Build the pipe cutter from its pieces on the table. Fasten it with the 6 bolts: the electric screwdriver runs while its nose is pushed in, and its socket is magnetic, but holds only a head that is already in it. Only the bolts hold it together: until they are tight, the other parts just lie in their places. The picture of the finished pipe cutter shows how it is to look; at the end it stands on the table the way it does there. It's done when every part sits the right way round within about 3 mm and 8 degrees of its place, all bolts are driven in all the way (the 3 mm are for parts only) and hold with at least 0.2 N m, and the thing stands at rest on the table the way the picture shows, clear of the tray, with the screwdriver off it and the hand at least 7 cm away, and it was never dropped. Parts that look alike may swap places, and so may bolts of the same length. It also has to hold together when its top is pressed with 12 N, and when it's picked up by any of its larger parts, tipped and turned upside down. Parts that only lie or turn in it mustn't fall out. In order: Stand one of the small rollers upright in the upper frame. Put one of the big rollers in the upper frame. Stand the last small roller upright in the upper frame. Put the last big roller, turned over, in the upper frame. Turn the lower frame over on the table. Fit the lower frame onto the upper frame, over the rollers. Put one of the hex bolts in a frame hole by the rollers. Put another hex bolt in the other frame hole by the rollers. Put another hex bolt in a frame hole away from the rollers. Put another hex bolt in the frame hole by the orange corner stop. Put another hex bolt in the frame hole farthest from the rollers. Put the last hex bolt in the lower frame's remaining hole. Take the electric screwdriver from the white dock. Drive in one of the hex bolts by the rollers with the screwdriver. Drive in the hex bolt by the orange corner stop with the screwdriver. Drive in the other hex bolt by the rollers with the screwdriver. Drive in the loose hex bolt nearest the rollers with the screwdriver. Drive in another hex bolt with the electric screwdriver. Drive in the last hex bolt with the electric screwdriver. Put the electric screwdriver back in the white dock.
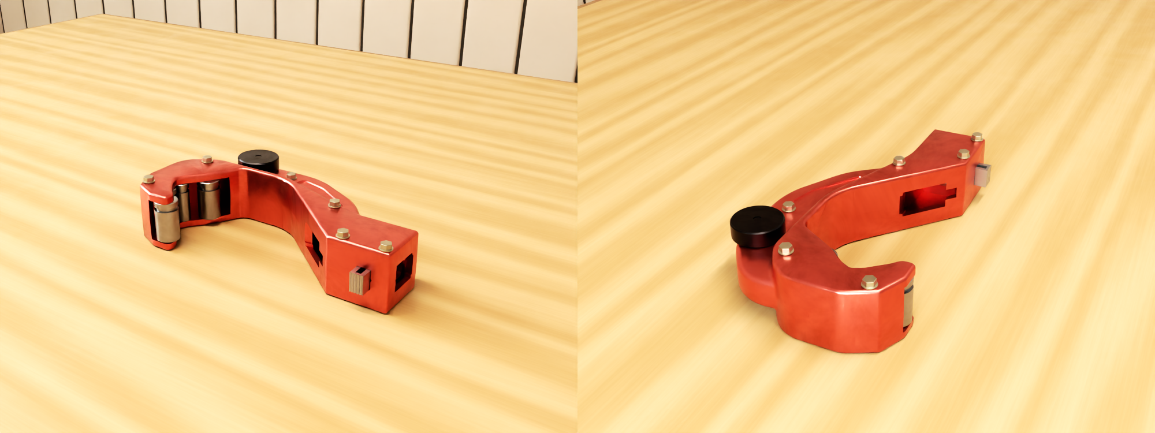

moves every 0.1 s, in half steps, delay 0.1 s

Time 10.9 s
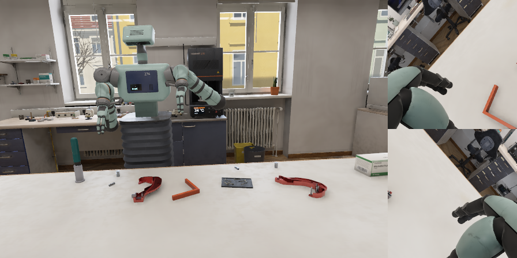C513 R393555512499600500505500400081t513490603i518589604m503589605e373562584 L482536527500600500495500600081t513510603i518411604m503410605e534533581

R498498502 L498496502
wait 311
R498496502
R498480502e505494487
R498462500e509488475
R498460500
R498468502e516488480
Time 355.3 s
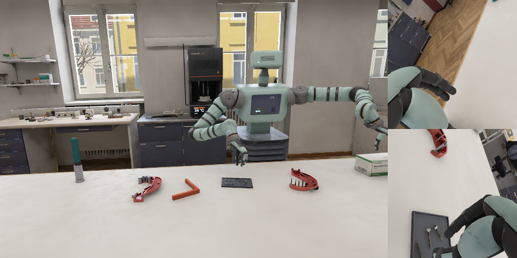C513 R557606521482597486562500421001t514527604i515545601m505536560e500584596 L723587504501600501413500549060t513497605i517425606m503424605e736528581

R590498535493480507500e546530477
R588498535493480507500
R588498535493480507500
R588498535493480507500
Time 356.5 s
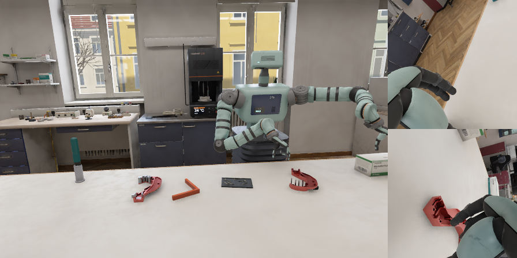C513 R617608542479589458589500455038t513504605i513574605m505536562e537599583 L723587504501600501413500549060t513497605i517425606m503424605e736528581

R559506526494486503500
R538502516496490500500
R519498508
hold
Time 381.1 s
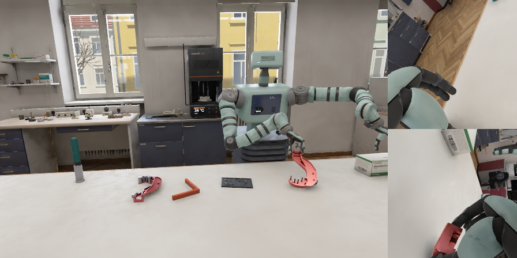C513 R631597532482586453593500464023t512514604i512561605m505537553e552591567 L723587504500600501413500549060t513497605i517425606m503424605e736528581

R498444500500512498500e516466464
R498444502500522500500e531468471
R500440504500528500500e546470475
R502446502502530498500e546474481
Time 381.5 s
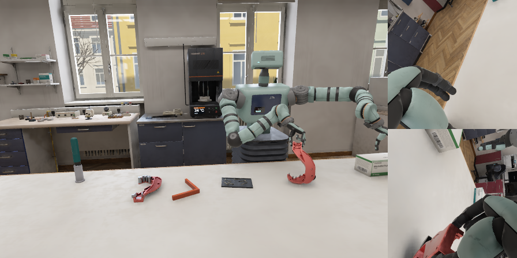C513 R631585532479587455590499456023t512514604i512561605m505537553e556583559 L723587504501600501413500549060t513497605i517425606m503424605e736528581

R502462498511526491500e529478485
R498476496520520484500e508478483
R494480497524518481500e494478481
R492482497524518481500e488478479
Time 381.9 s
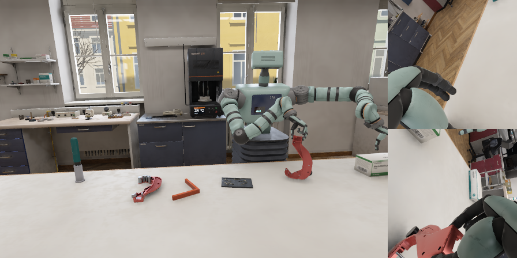C513 R632578531477592467580499440023t512514604i512561605m505537553e562579556 L723587504500600501413500549060t513497605i517425606m503424605e736528581

R489484495522518482500e478476480
R487488493520518480500e468480481
R483490492520518478500e463486488
R478494486520518478500
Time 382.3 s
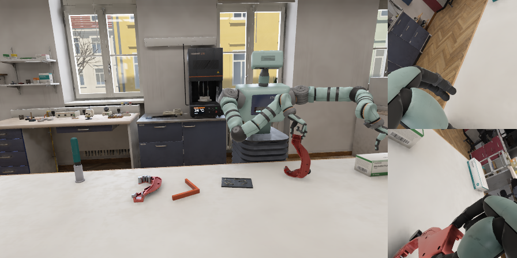C513 R630575530487598486571499429023t512514604i512561605m505537553e557574551 L723587504500600501413500549060t513497605i517425606m503424605e736528581

R472494479520514478500
R465496475520508478500
R459502470518504478500
R454506467516502478500
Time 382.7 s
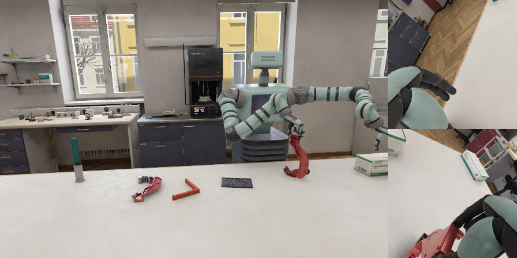C513 R625575526504600503563500422023t512514604i512561605m505537553e550576553 L723587504500600501413500549060t513497605i517425606m503424605e736528581

R450512465516500478500
R450518463518500478500
R452522463518500478500
R456524462518500478500
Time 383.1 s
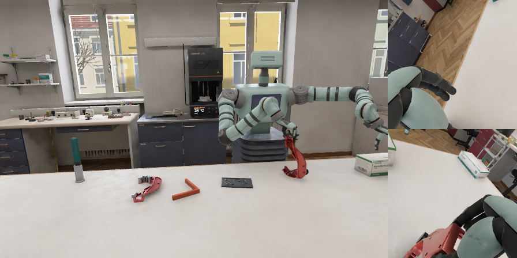C513 R616576519521597516562499422023t513514604i512561605m505537553e541580557 L723587504500600501413500549060t513497605i517425606m503424605e736528581

R460528468516500480500e491528527
R465526477514500482500
R476522486511500487500
R489516491507500491500
